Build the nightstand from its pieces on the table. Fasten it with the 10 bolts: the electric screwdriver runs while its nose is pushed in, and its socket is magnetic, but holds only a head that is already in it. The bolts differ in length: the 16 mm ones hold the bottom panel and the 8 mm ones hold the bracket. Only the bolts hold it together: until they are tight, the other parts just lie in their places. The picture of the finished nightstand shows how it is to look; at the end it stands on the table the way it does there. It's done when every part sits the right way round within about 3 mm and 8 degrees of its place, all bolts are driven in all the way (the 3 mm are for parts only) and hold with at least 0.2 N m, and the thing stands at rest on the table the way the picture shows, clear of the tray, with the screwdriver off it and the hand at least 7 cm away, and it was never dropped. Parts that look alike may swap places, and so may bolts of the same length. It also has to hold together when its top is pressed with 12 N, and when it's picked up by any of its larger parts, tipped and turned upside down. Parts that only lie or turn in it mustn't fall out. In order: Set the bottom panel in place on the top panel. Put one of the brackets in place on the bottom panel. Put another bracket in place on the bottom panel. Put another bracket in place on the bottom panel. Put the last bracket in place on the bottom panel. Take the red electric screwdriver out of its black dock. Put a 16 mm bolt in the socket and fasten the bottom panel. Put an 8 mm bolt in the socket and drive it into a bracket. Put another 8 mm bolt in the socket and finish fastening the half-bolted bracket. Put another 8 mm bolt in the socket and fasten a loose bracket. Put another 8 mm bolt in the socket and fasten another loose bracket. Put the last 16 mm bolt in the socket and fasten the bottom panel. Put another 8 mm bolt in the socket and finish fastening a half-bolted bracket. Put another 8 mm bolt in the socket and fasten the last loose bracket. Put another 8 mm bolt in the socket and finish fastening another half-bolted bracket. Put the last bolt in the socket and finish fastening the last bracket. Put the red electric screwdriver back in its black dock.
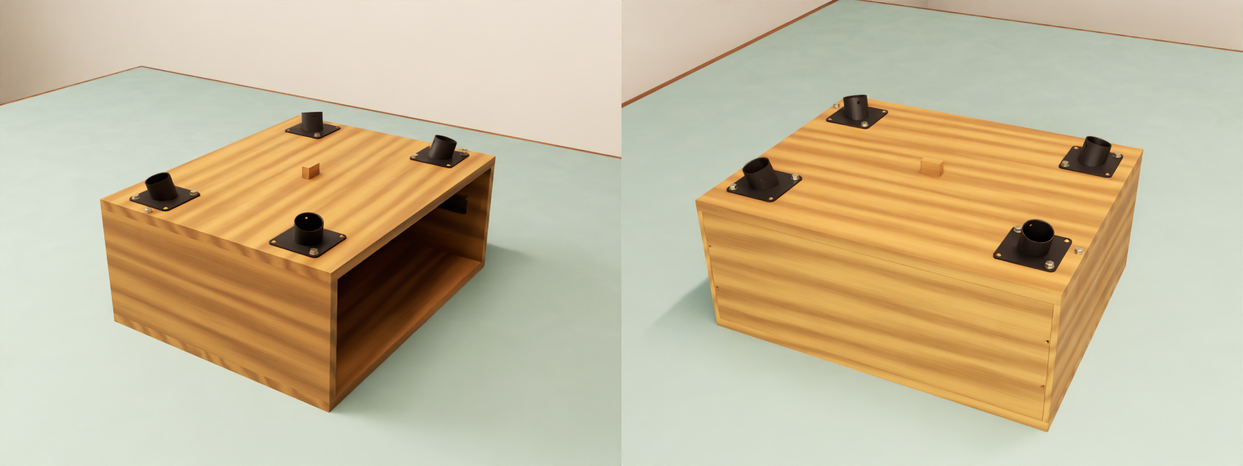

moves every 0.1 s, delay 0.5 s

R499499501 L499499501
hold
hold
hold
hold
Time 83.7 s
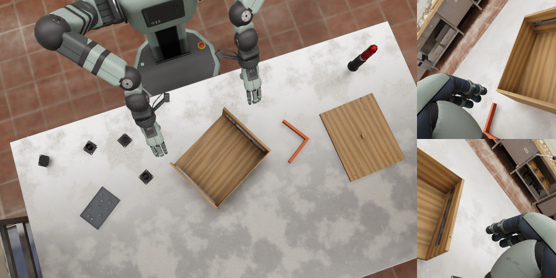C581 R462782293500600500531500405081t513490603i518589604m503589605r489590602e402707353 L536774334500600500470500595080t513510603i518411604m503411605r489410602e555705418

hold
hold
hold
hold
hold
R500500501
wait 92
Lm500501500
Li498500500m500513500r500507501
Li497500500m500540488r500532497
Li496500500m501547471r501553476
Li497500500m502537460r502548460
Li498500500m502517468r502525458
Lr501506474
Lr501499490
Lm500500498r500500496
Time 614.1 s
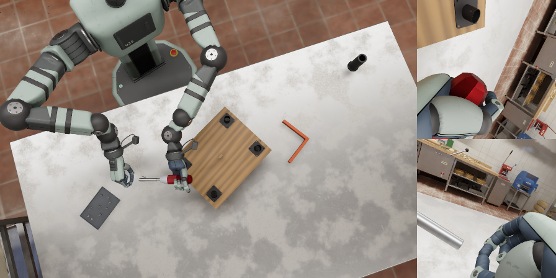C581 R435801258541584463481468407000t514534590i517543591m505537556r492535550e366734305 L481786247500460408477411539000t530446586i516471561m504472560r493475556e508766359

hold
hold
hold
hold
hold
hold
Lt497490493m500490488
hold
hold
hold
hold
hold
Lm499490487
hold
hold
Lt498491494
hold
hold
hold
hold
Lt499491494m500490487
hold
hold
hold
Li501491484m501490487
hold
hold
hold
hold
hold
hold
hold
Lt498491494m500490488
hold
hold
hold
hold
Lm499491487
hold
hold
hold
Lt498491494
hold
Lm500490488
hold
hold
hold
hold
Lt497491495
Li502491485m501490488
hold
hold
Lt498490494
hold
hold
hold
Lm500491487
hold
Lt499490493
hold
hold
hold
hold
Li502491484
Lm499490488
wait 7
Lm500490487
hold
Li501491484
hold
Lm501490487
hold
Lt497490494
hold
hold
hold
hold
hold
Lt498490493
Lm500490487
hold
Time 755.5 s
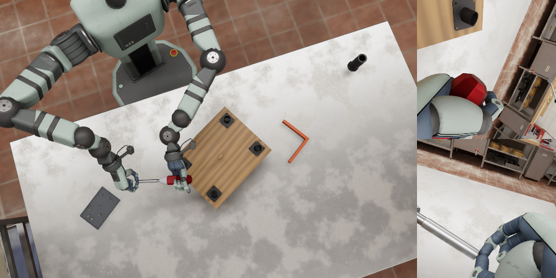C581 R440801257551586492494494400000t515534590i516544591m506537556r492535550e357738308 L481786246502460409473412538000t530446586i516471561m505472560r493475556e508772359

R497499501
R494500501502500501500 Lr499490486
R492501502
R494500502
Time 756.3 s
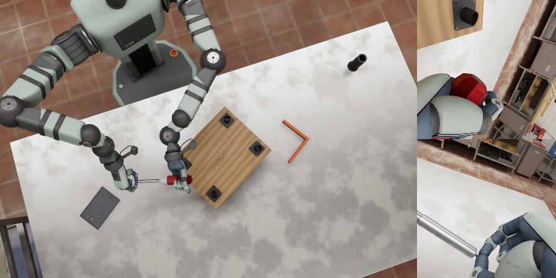C581 R439801257544590494490498400000t515534590i516544591m506537556r492535550e362734308 L481786246503460409474411538000t530446586i516471561m505472560r492475556e508773359

hold
hold
Lm500490488
hold
hold
Lm501490489
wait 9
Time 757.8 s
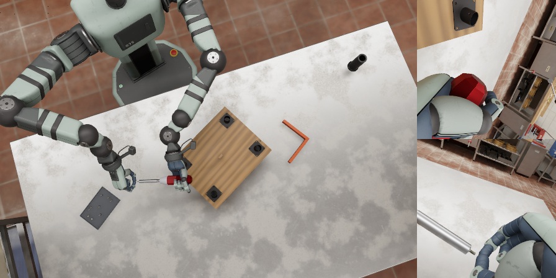C581 R438801257544590494490498400000t515535590i516543591m506537556r492535550e360735308 L481786246503460408474411538000t530446586i516471561m504472560r493475556e508773359

hold
hold
Lm500490489
Lr500490487
hold
hold
hold
Lm499490488
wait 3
Lr499490487
hold
Lm500490489
R498497501t500500499i500501500m500500502r500500502 L501498502
R496495501t500498500i500504501m500501503r500499504 L502495502500500499500
R495494502t500496501i499505501m500499506r500499505 L503488503499501496500
R495494503t500497501r500499504 L502479504499502492500m501490489
R496495503 L500469505499502487500
R497496502 L498465507499503481500
L495469509498504476500
R501499501499499500500 L492476511497505473500
R504501502498496501500 L489485513497505470500
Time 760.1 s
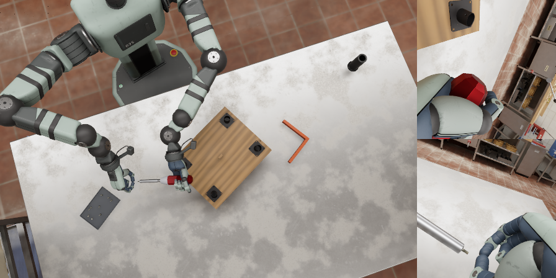C581 R436800257544590494490498400000t515533590i516546592m506537559r492534553e358735309 L481784247501459409471412539000t530446586i516471561m504472560r493475556e509771359

R508503503497492503500 L488492515497505469500i501491484
R513504505494485504500 L486496516497506468500
R518505506492479506500 L486497515496506467500
R522508507490475507500 L485497515496505467500e484468502
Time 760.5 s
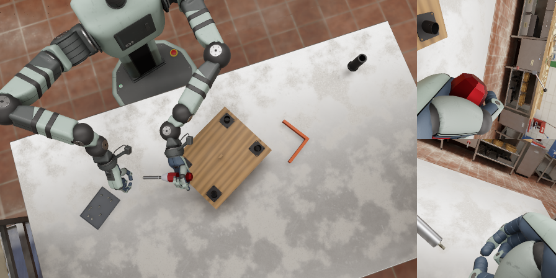C581 R435798257544590494491498400000t515531591i515548592m506536562r492534555e357735310 L480773248488458410454422542000t531446586i516471561m505472560r493475556e511762360

R525509507489472508500 L486497516497505469500m500490488
R525510508489471508500 L486499515498505474500r499490487
R525509508488471508500e511508492 L488503513498503480500
R525509508488471508500 L491507509499502487500m499490489
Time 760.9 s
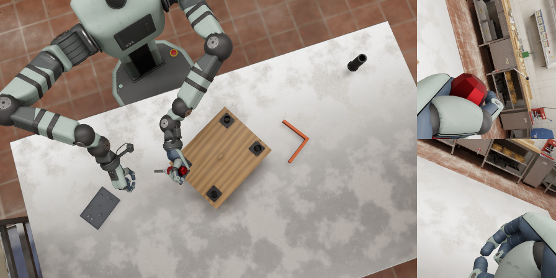C581 R438800258541591495503493400000t515531591i515548592m506536562r492534555e357736309 L474768255461467414426456551000t530446586i516471561m505472560r493475556e511750362

R524509507489472508500 L495509506499501493500
R521508507490475507500 L498510504500501497500
R517506506492480506500 L500509503
R512503505494486504500 L500506502m500490489
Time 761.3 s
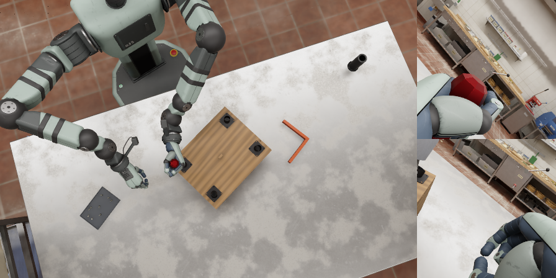C581 R448804260532595495543481412000t515531591i515548592m506536562r492534555e360738307 L467768261443484420419494559000t530446586i516471561m505472560r493475556e505737364

R507501504497492502500 L499503502i502492484
L500500502500500499500
R500499502499499500500 L500499502
hold
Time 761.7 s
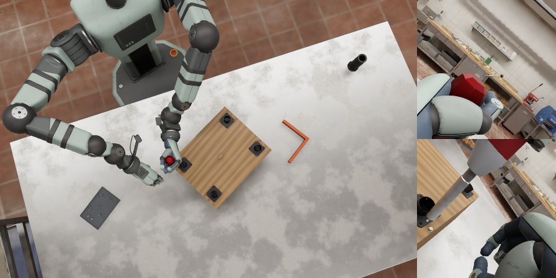C581 R458809263523597491576476440000t515531591i515548592m506536562r492534555e366739304 L464773263439491421420506560000t530446586i516471561m504472560r493475556e501735363

R500499501500500500500
hold
Lm501490489
R500499502
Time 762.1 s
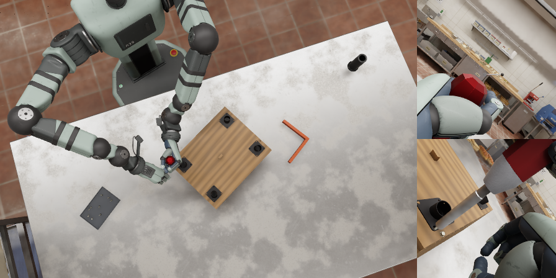C581 R461810263521597489585477452000t515531591i515548592m506536562r492534555e370739303 L464775263439491421420506560000t530446586i516471561m504472560r493475556e500736362

hold
hold
hold
Lm500490489
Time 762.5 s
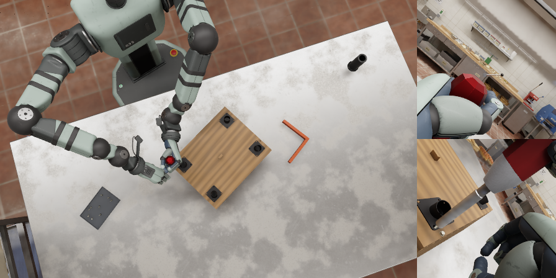C581 R461810263521597489585476453000t515531591i515548592m506536562r492534555e369739303 L464775263439491421420506560000t530446586i516471561m505472560r493475556e500736362

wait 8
Lm499490489
Lt497491494
hold
hold
Lm500490489
hold
hold
hold
hold
hold
hold
Lt498491494
Lm501490489
hold
hold
hold
hold
Lm500490489
hold
hold
hold
hold
hold
hold
Lt499491494
Lm499490489
hold
hold
hold
L502499501m500490489
L503499501
L504500501
L504500501
L503501501
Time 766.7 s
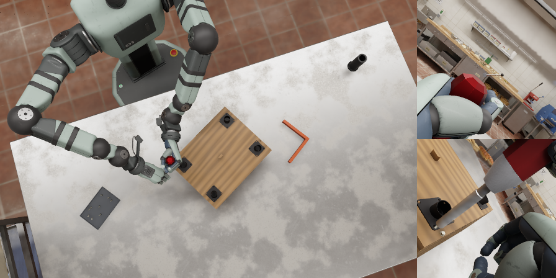C581 R461810263521597489585476453000t515531591i515548592m506536562r492534555e369739303 L464775263439491421420506560000t531445585i516471561m504472560r493475556e500736362

L501502501t497491495
L500502501
L501502502
L501502502
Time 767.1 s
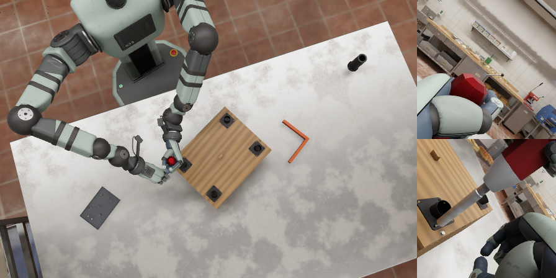C581 R461810263521597489585476453000t515531591i515548592m506536562r492534555e369739303 L465775263439491421420506560000t531445585i516471561m504472560r493475556e500737362

Lm501490489
hold
hold
L500502502
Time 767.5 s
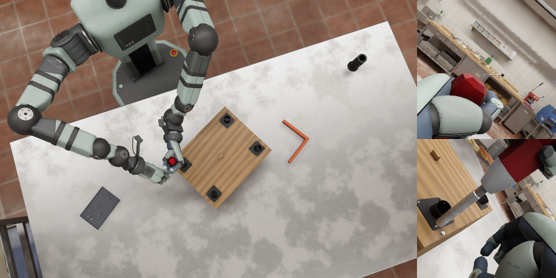C581 R461810263521597489585476453000t515531591i515548592m506536562r492534555e369739303 L466776262439491421420507560000t531446586i516471561m504472560r493475556e500737362

hold
Lm500490489
hold
hold
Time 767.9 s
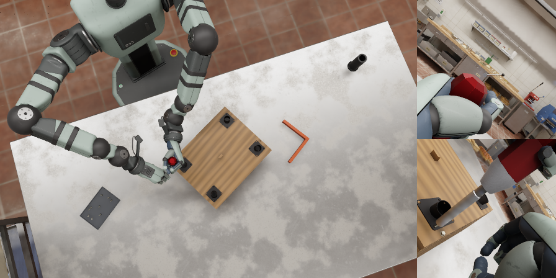C581 R461810263521597489585476453000t515531591i515548592m506536562r492534555e369739303 L466777262439491421420506560000t531446586i516471561m505472560r493475556e500737362

hold
Lm499490489
hold
Lt498491493
hold
hold
hold
hold
hold
hold
Lt498492495
hold
hold
Lm500490489
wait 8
Lm501490490
hold
L501501502
L501499502m500490489
L500497502
L500496502
L500495502
hold
L500499502t497492495
L500501502
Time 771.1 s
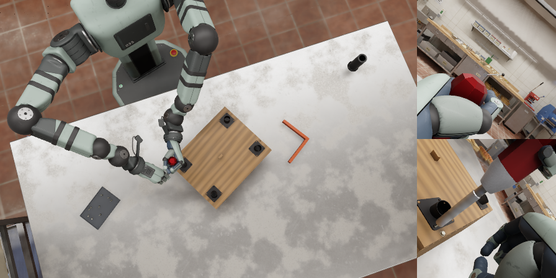C581 R461810263521597489585476453000t515531591i515548592m506536562r492534555e369739303 L466776263439492421420506560000t531445585i516471561m505472560r493475556e500737362

L500503502
L500502502m499490489
L500502502
hold
